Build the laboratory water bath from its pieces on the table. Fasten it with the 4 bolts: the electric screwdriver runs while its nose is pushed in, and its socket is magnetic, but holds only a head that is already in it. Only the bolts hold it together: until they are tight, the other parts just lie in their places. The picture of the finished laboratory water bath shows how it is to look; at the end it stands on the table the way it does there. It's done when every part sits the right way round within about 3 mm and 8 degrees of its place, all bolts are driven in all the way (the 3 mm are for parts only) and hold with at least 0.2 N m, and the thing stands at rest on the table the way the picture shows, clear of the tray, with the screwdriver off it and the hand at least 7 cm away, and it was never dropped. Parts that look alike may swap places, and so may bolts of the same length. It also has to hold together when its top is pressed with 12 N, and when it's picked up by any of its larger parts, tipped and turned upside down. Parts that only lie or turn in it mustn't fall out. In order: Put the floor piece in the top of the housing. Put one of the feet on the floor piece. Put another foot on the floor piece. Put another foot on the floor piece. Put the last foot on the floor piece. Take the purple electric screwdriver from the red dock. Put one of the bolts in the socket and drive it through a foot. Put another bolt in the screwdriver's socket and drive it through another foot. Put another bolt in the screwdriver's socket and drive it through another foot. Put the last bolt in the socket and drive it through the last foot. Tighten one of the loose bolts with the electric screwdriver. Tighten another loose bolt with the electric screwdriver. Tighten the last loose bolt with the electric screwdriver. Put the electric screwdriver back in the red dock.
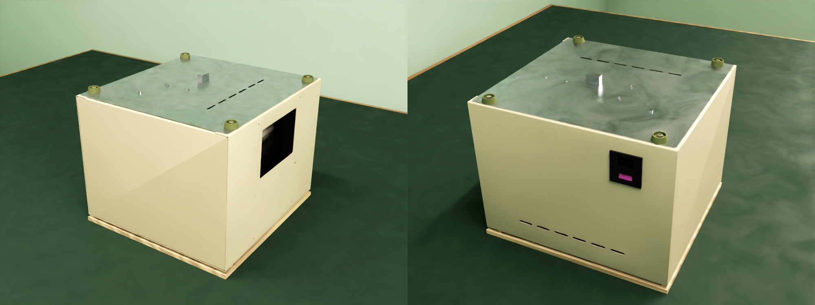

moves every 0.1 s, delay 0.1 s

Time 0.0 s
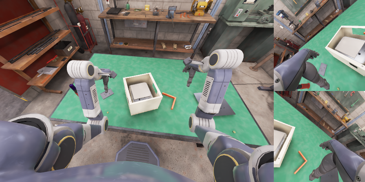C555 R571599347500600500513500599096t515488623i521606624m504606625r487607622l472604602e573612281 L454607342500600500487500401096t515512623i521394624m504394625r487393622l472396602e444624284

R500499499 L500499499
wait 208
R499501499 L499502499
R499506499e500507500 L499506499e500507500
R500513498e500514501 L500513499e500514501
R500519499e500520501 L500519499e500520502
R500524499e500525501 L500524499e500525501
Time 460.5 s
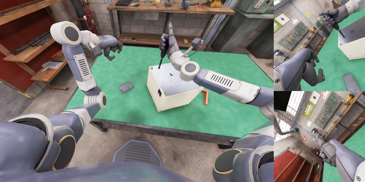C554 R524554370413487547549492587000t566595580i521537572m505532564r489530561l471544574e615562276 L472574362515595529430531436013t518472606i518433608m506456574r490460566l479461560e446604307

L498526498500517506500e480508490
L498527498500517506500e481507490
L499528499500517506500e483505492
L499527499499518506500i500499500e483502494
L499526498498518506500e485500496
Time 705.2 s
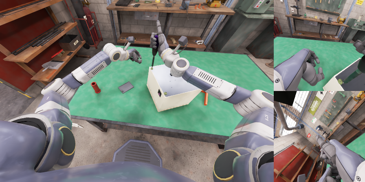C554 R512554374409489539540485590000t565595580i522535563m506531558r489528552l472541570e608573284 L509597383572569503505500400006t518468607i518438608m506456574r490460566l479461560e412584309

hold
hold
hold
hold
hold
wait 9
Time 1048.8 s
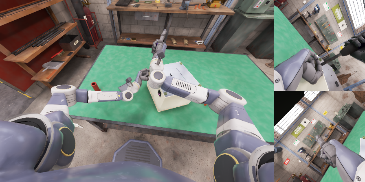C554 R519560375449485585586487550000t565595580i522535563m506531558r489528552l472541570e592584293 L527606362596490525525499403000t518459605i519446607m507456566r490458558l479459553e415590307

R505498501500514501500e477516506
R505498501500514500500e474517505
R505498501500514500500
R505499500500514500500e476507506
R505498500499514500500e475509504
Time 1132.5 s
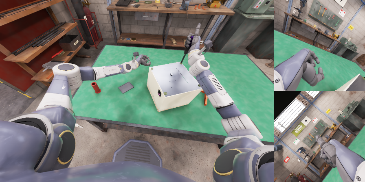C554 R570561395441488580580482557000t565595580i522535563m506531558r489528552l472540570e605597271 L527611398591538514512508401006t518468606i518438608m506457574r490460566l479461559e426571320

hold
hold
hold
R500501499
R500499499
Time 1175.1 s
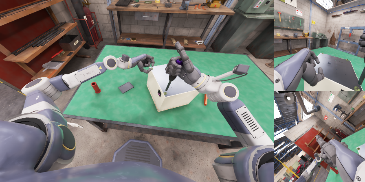C554 R524553316402486488490482598000t565595580i522534563m506531558r489527552l472540570e615599237 L523588352577560480451537421006t518468606i518438608m506457574r490460566l479461559e402577305

R510495503500503499500
R520493506500506500500
R530491509500508500500
R537492511500510499500e498502487
R541494513501511499500
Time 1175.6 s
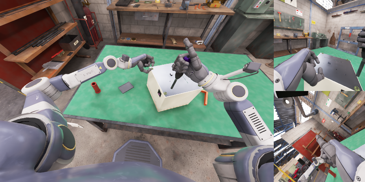C554 R533551319401486496498482598000t565595580i522534563m506531558r489527552l472540570e616597233 L523588352577560480451537421006t518468606i518438608m506457574r490460566l479461559e402577305

R541496514501512500500e499500488
R540497515500512500500
R541499515500512500500
R541501515500511499500e499499493
R541503514500511499500
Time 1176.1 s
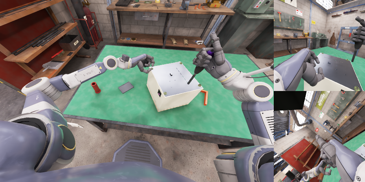C554 R556549328403486518520482596000t565595580i522534563m506531558r489527552l472540570e614598227 L523588352577560480451537421006t518468606i518438608m506457574r490460566l479461559e402577305

R539504513500511499500e500500495
R533507511500510500500
R525510509500508500500
R515511505500506499500
R507511502e496505498
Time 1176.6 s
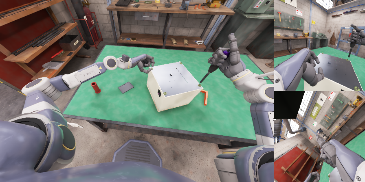C554 R576553336408487536538482591000t565595580i522534563m506531558r489527552l472540570e613600224 L523588352577560480451537421006t518468606i518438608m506457574r490460566l479461559e402577305

R501507500
hold
R499500499
R499499499
hold
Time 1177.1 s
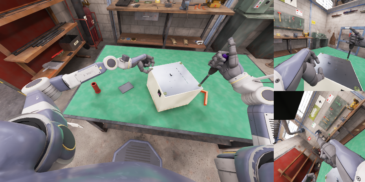C554 R578557337408487538540482590000t565595580i522534563m506531558r489527552l472540570e611602224 L523588352577560480451537421006t518468606i518438608m506457574r490460566l479461559e402577305

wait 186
R500500499
R500501499
R499501498
R499501498
R499501499
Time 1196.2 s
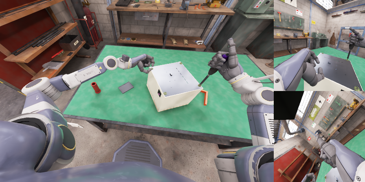C554 R578557337408487538540482590000t565595580i522534563m506531558r489527552l472540570e611603224 L523588352577560480451537421006t518468606i518438608m506457574r490460566l479461559e402577305

R499501499
R499501499
R499501499
R499501499
R499501499
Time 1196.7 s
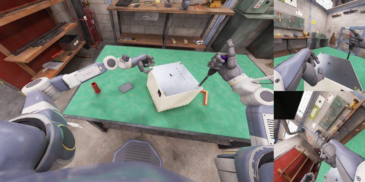C554 R578559337408487538540482590000t565595580i522534563m506531558r489527552l472540570e610604224 L523588352577560480451537421006t518468606i518438608m506457574r490460566l479461559e402577305

R499501499
R499501499
R498501499
R498502499
R499503499
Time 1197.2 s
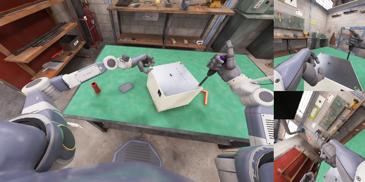C554 R578559337408487538540482590000t565595580i522534563m506531558r489527552l472540570e610604224 L523588352577560480451537421006t518468606i518438608m506457574r490460566l479461559e402577305

hold
R499502499
R499503500
R500503500
hold
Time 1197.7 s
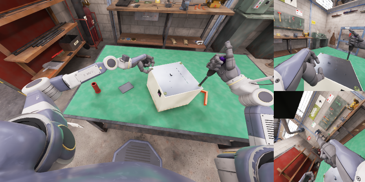C554 R578560337408488538540481590000t565595580i522534563m506531558r489528552l472540570e609605224 L523588352577560480451537421006t518468606i518438608m506457574r490460566l479461559e402577305

hold
hold
R499502499
hold
R500502499
R500502500
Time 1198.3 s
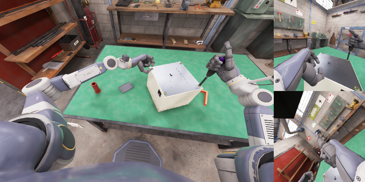C554 R578561337408488538540481590000t565595580i522534563m506531558r489528552l472540570e609605224 L523588352577560480451537421006t518468606i518438608m506457574r490460566l479461559e402577305

R500502500
hold
R500503500
hold
R500503499
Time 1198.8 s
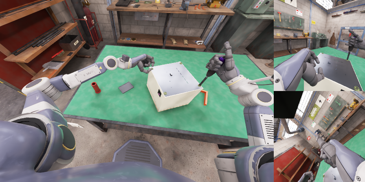C554 R578561338408488538540481590000t565595580i522534563m506531558r489527552l472540570e609605224 L523588352577560480451537421006t518468606i518438608m506457574r490460566l479461559e402577305

hold
hold
R500503500
hold
R500503499
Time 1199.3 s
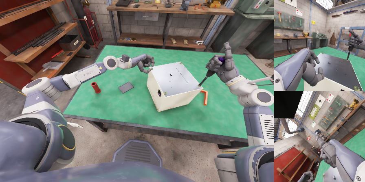C554 R578561338408488538540481590000t565595580i522534563m506531558r489528552l472540570e609605224 L523588352577560480451537421006t518468606i518438608m506457574r490460566l479461559e402577305

hold
hold
hold
hold
hold
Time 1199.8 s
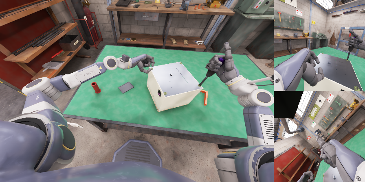C554 R578561337408489538540481590000t565595580i522534563m506531558r489528552l472540570e609605224 L523588352577560480451537421006t518468606i518438608m506457574r490460566l479461559e402577305

hold
R500503500500501502500
hold
Rl500500498
R500502499
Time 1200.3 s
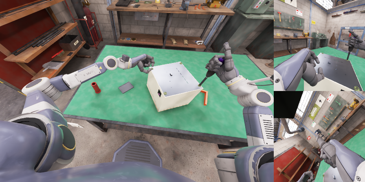C554 R578562337408488538539481590000t565595580i522534563m506531558r489527552l472540570e609605224 L523588352577560480451537421006t518468606i518438608m506457574r490460566l479461559e402577305

Re498501498
hold
hold
hold
hold
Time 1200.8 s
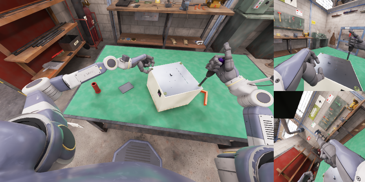C554 R578562337408488538540481590000t565595580i522534563m506531558r489528552l472540570e609605223 L523589352577560480451537421006t518468606i518438608m506457574r490460566l479461559e402577305

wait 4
R500501500
R500498500
R500496499
R500494499
R499491499
R498488498
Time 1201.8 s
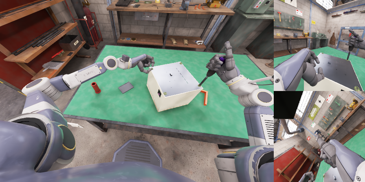C554 R578560338409488539540482590000t565595580i522534563m506531558r489527552l472540570e609604223 L523589352577560480451537421006t518468606i518438608m506457574r490460566l479461559e402577305

R498489498
R499490498
R499491499
R499492499
R499494499
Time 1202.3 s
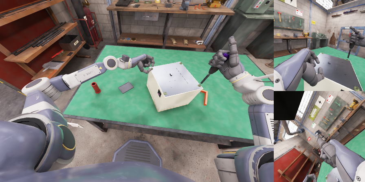C554 R578555337409487539540482590000t565595580i522534563m506531558r489527552l472540570e612602224 L523588352577560480451537421006t518468606i518438608m506457574r490460566l479461559e402577305

hold
hold
hold
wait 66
R496497503500498499500 L497495502501499501500
R490493508500496499500e508492514 L494489507501498503500
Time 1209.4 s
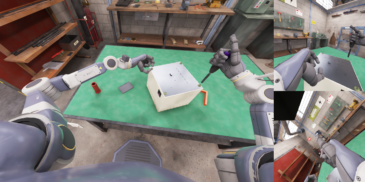C554 R578554337409487539541482590000t565595580i522534563m506531558r489527552l472540570e612601224 L523589352577560480451537421006t518468606i518438608m506457574r490460566l479461559e402577305

R481489514500492500500 L488493515500497506500
R473487519500489500500e511487535 L482502522500496510500
R465489521500487499500 L479513525500495511500
R459491520500486499500 L480524524501495511500
R455494518500485500500e493500546 L482528520501496510500
